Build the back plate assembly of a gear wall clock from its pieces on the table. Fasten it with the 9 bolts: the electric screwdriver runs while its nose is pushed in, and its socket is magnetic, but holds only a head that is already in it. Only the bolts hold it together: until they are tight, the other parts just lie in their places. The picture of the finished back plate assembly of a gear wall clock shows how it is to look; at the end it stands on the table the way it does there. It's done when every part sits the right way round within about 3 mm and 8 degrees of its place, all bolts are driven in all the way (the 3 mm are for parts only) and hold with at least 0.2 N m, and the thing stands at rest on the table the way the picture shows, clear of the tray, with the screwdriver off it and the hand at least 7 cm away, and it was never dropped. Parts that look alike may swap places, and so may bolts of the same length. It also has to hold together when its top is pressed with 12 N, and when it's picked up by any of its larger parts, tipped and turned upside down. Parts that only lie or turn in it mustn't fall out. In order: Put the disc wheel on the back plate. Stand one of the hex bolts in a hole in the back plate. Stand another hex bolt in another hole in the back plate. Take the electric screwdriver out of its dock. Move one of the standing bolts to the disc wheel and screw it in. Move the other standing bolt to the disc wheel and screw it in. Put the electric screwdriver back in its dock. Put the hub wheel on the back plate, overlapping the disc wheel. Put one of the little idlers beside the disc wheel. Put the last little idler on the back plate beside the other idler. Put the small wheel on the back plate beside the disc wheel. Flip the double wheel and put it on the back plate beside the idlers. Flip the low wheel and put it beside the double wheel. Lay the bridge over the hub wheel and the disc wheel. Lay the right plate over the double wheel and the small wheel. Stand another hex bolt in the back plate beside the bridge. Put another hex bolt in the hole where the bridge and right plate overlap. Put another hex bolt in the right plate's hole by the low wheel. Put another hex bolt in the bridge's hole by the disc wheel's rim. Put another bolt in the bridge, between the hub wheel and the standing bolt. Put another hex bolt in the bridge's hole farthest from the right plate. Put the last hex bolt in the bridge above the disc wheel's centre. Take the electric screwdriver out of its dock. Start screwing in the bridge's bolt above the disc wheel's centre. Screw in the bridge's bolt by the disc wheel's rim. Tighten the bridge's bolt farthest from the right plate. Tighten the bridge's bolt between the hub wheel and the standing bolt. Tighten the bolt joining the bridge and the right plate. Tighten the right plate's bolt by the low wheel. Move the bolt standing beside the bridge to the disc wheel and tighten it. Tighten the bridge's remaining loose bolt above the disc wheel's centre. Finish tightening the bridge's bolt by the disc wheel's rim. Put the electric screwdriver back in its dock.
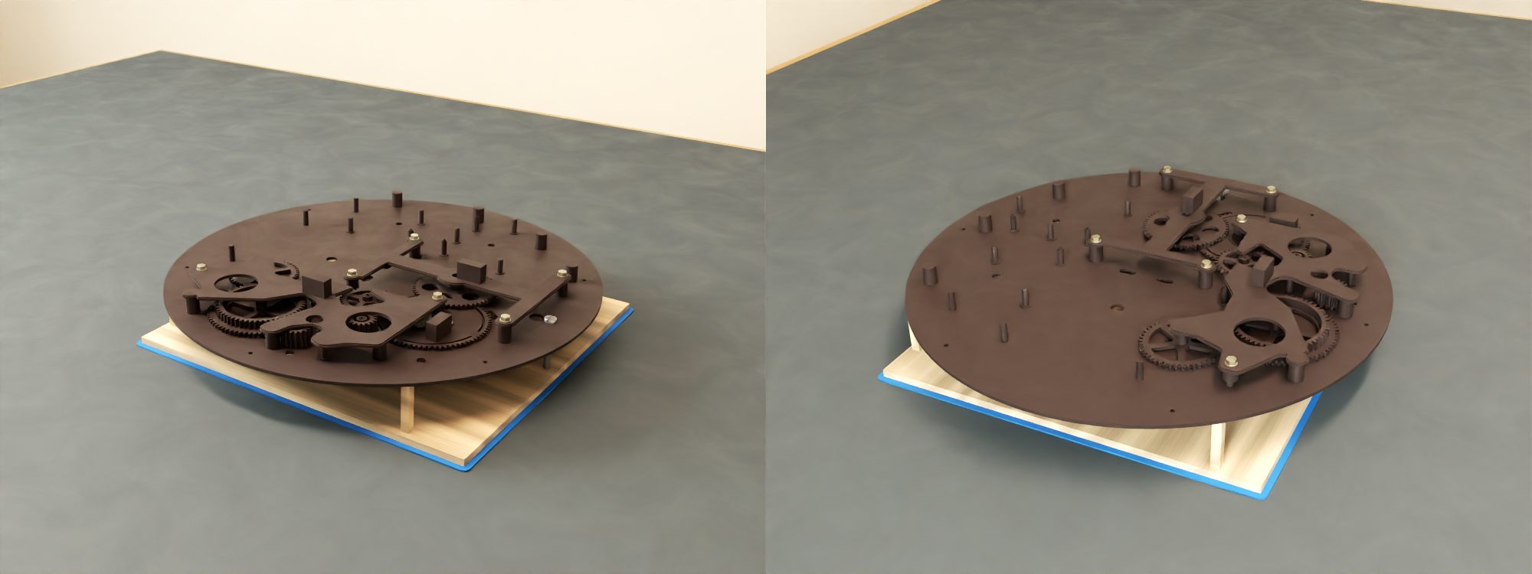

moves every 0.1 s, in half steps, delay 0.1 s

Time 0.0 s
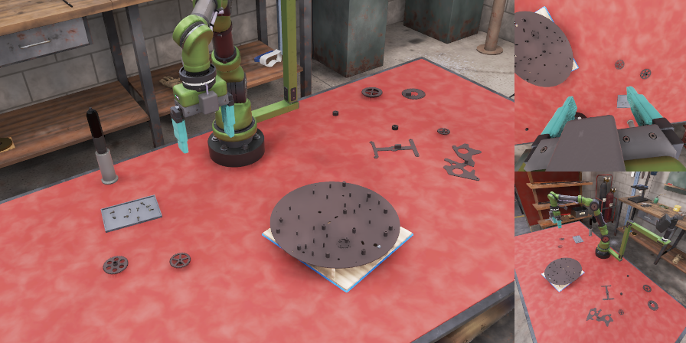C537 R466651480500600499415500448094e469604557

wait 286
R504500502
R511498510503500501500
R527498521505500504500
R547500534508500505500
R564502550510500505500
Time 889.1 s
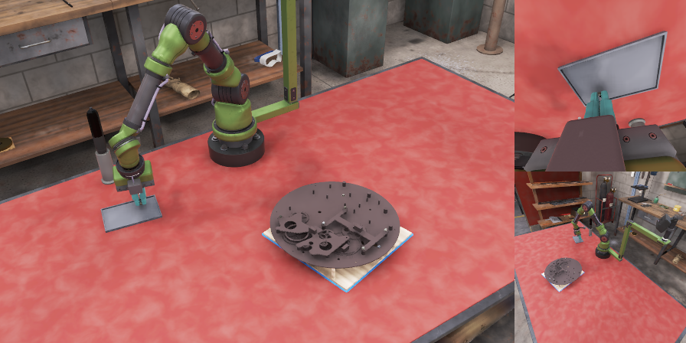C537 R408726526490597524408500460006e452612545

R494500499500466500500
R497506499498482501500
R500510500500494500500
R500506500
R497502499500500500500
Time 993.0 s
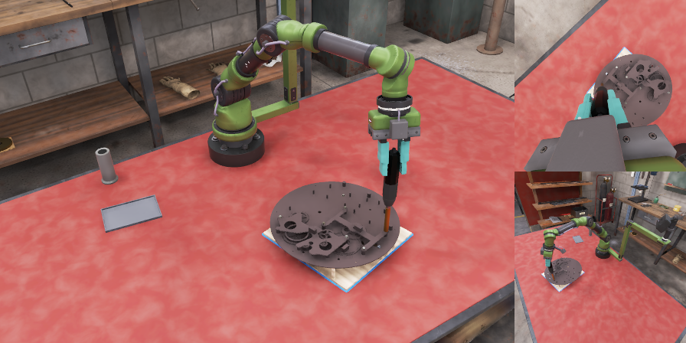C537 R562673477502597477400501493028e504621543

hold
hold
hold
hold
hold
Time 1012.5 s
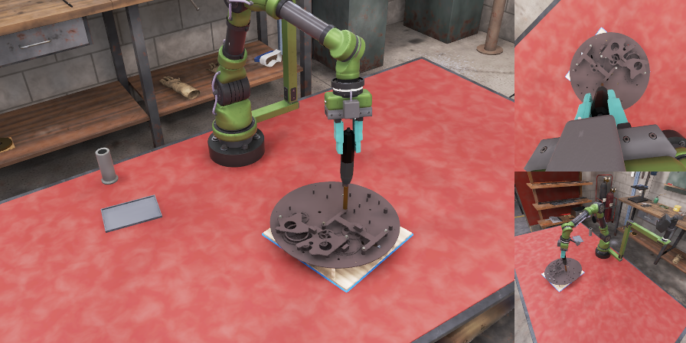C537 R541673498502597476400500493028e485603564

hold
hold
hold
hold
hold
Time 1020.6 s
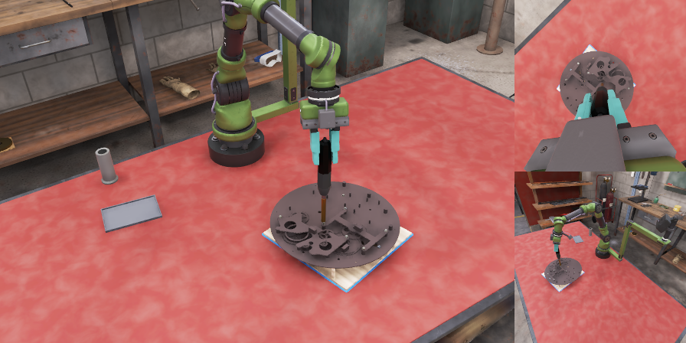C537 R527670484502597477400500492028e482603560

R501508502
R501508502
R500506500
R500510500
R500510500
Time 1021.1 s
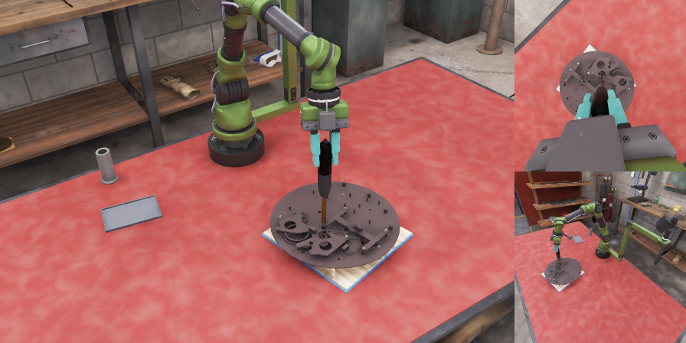C537 R528671484502597477400500492028e482603560

R500510500
R500512500
hold
hold
hold
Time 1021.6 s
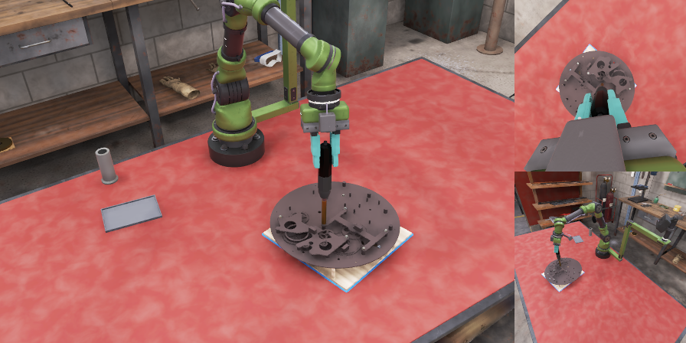C537 R528672484502597477400500492028e482604560

hold
hold
hold
hold
hold
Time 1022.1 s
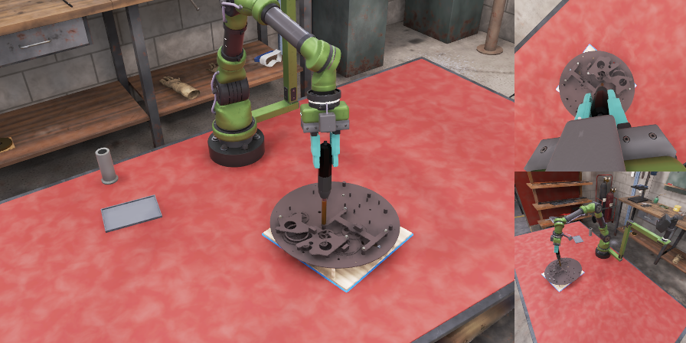C537 R528672484502597477400500492028e482604560

hold
hold
hold
hold
hold
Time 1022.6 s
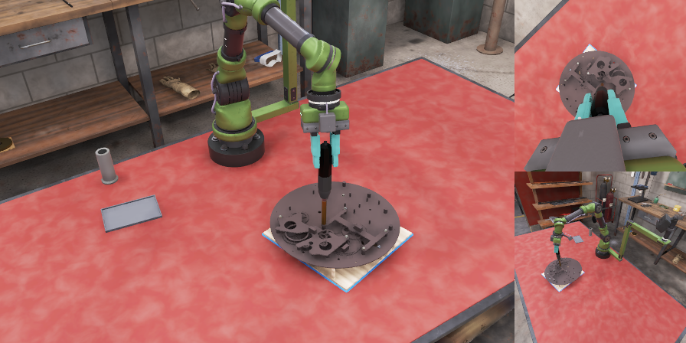C537 R528672484502597477400500492028e482604560

hold
R500508500
hold
R500508500
R500510500
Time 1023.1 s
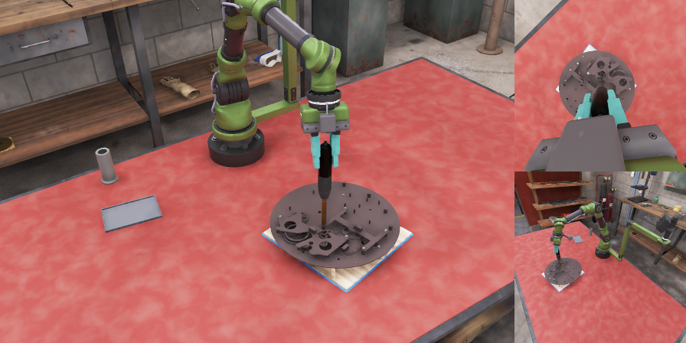C537 R528672484502597477400500492028e482604560

hold
R500510500
R500512500
hold
hold
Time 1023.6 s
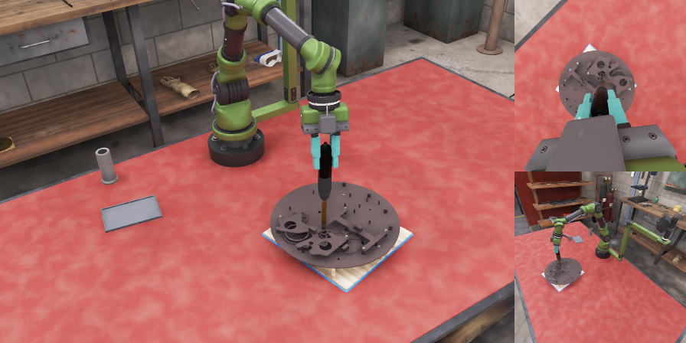C537 R528673484502597477400500492028e482604560

R500510500
hold
hold
hold
hold
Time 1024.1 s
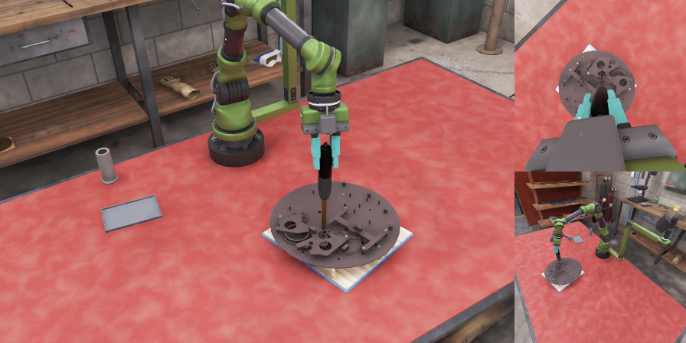C537 R528673484502597477400500492028e482604560

hold
hold
hold
hold
hold
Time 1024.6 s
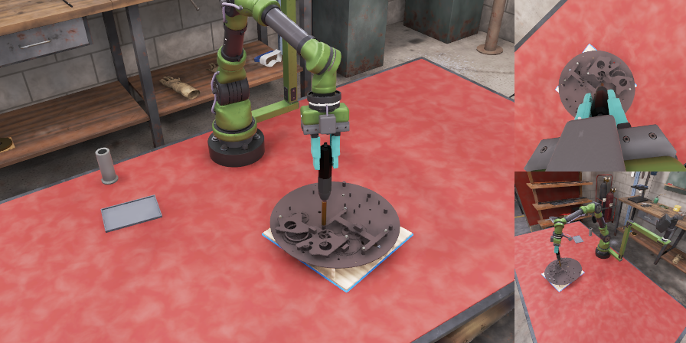C537 R528673484502597477400500492028e482604560

hold
hold
hold
hold
hold
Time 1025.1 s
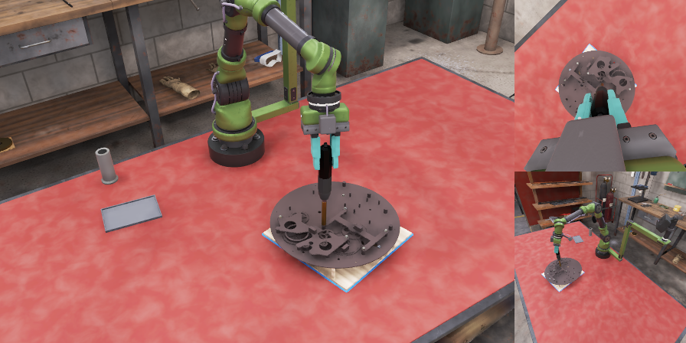C537 R528673484502597477400500492028e482604560

hold
hold
hold
hold
hold
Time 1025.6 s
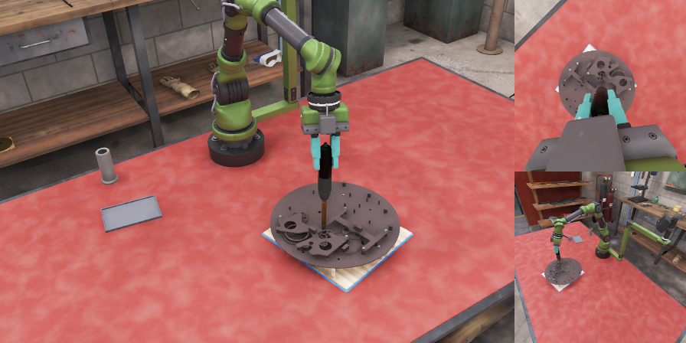C537 R528673484502597477400500492028e482604560

hold
hold
hold
hold
hold
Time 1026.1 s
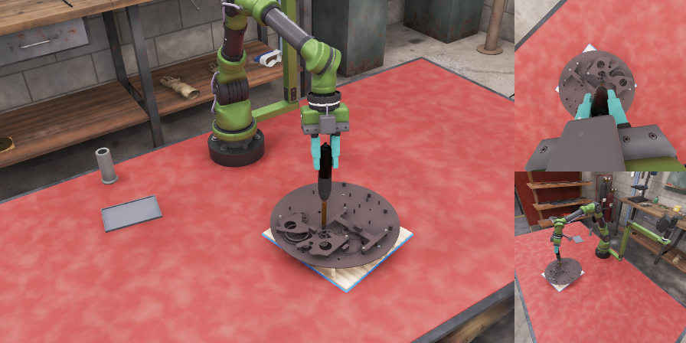C537 R528673484502597477400500492028e482604560

hold
hold
hold
hold
hold
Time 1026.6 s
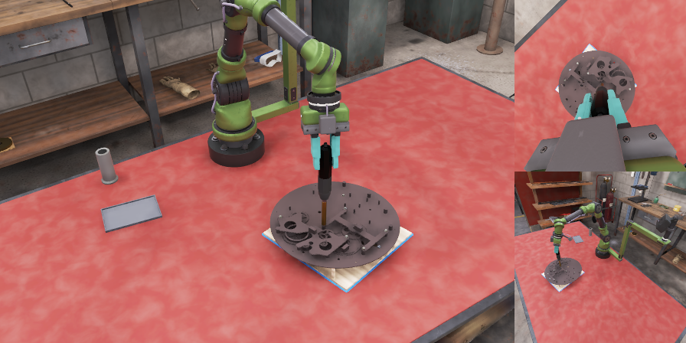C537 R528673484502597477400500492028e482604560

hold
hold
hold
hold
hold
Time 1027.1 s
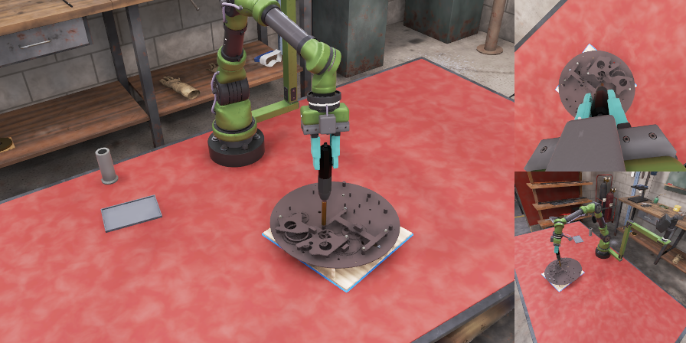C537 R528673484502597477400500492028e482604560

hold
hold
hold
hold
hold
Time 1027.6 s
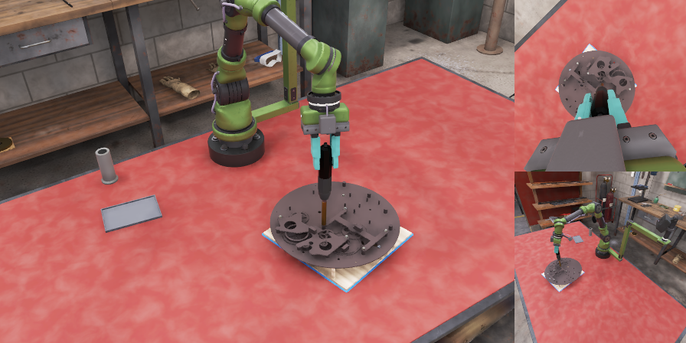C537 R528673484502597477400500492028e482604560

hold
hold
hold
hold
hold
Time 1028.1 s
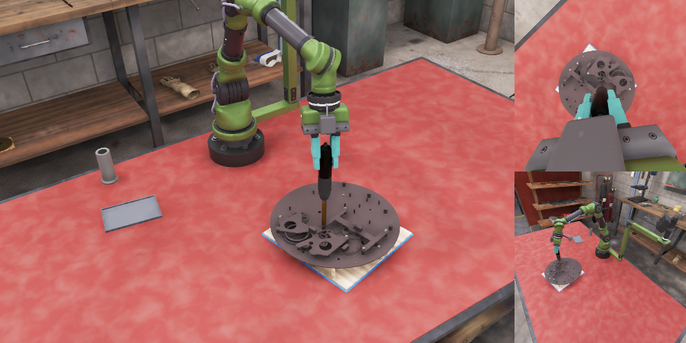C537 R528673484502597477400500492028e482604560

hold
hold
hold
hold
hold
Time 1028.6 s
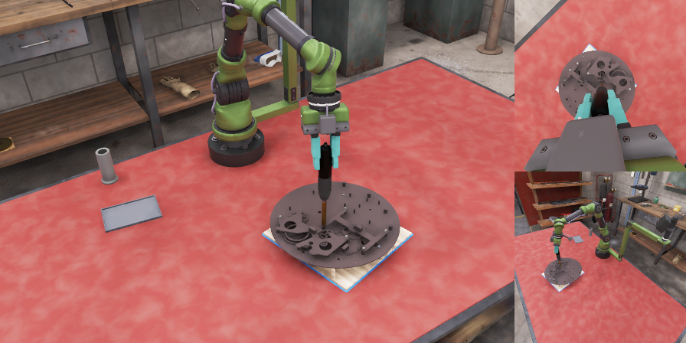C537 R528673484502597477400500492028e482604560

hold
R500508500
R500502500
R497496499
R493482500
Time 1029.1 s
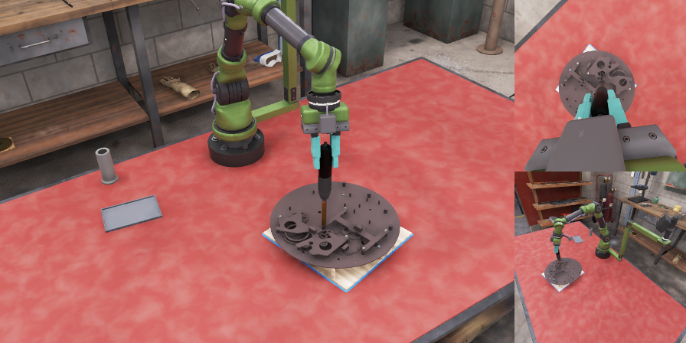C537 R528672484502597477400500492028e482604560

R488468500
R473454505
R458456512
R439466515
R423480517
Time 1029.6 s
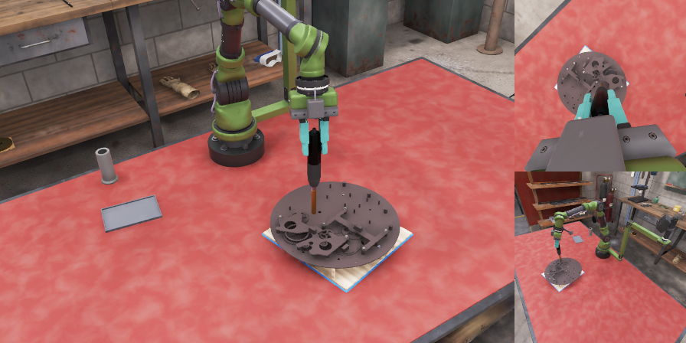C537 R518663487502597477400500492028e478601567

R425490516
R434496515
R454498513
R473498510
R490498506
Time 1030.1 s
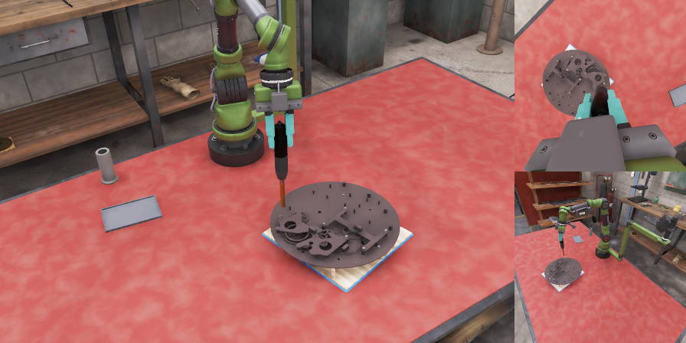C537 R503662491502597477400500492028e473599576

R497498502500502500500
hold
hold
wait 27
R499500498502500499500
R494508494505500497500
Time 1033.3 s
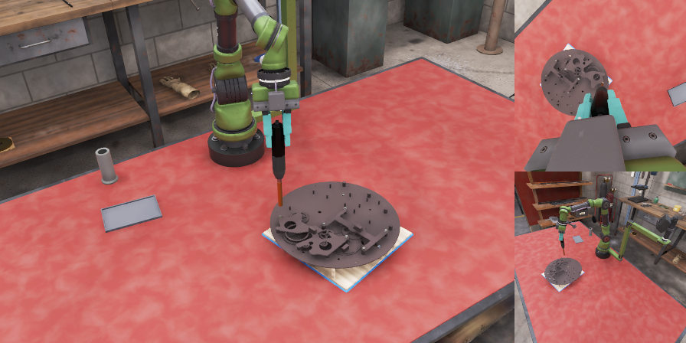C537 R503662491502597477400500493028e473599576

R488518489509500492500
R484530482512500490500
R483534480512500490500
R487526487510500494500
R494514494
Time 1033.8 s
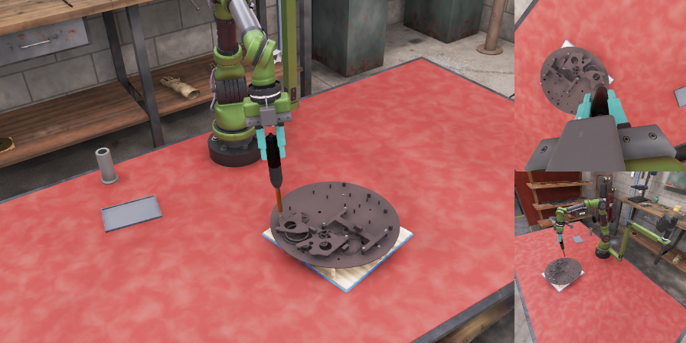C537 R499669487509599486401508493028e473600568

hold
hold
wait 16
R500500500
R502502499
hold
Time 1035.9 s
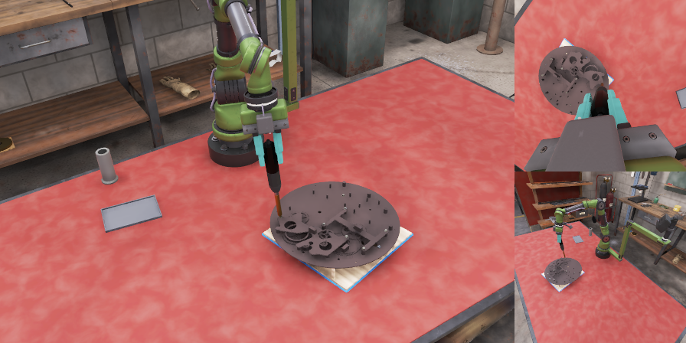C537 R499670486509599487401508493028e473600567

hold
hold
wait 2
R500502500
R500506500
R501510502
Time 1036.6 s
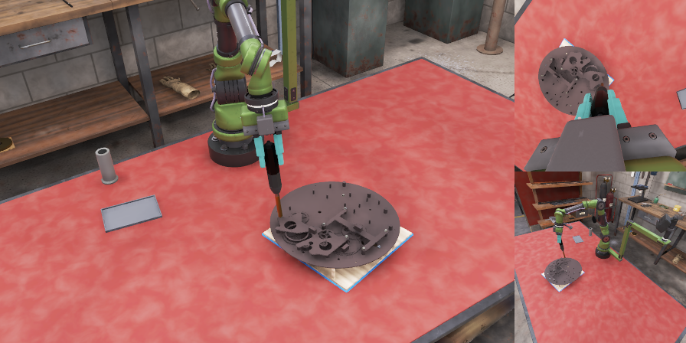C537 R499671486509599487401508493028e473600567

R501508502
R499506503
R498506501
hold
R500508500
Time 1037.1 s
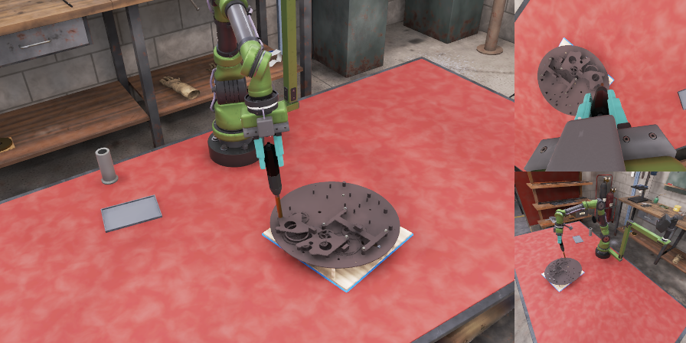C537 R499672487510599487401509493028e473600567

hold
R500508500
hold
hold
hold
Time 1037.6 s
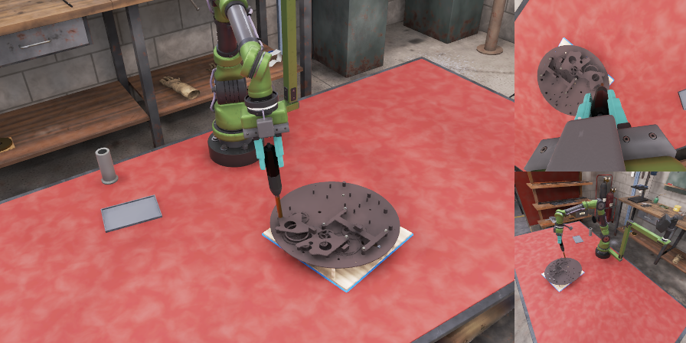C537 R499672487510599488401509493028e473600567

hold
hold
R502502503498500501500
R504496507495500503500
R506494510493500504500
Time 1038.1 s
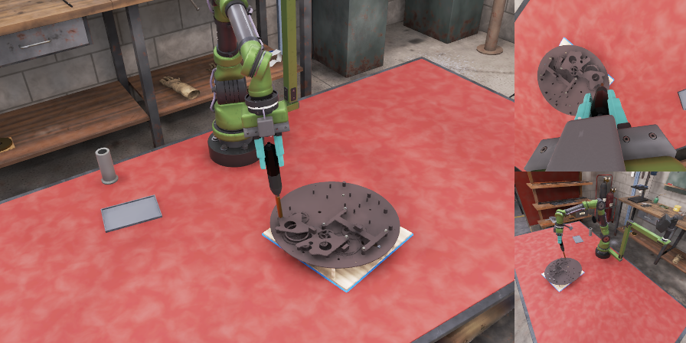C537 R499672487509599486401508493028e473600568

R507496512492500505500
R508498514492500505500
R508498514492500505500
R508500514493500504500
R509498511494498506500
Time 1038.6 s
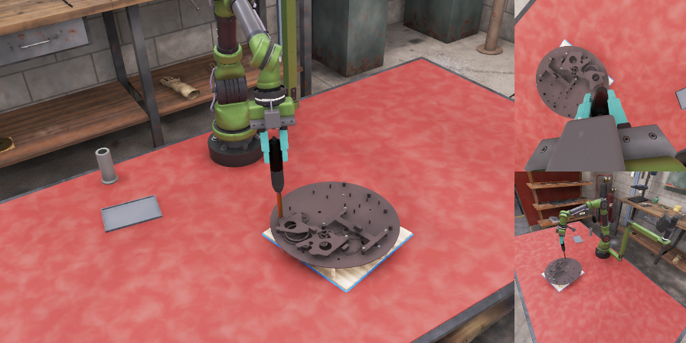C537 R501671491504598478400502493028e473599574

R507498507
R502498503498500501500
R501498502
hold
hold
hold
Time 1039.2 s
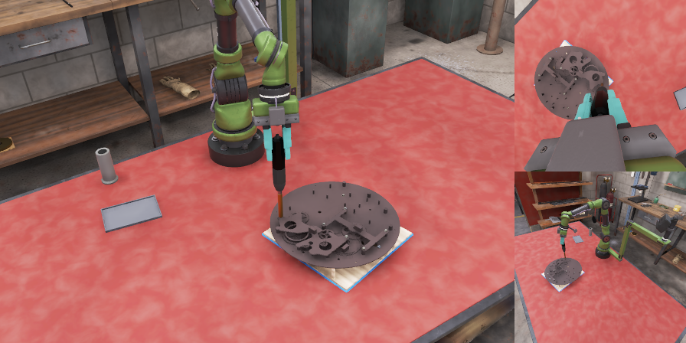C537 R502671492502597476400500492028e473599576

hold
hold
R500500500
R500504500
R501506502
R501510502
R501508502502500499500
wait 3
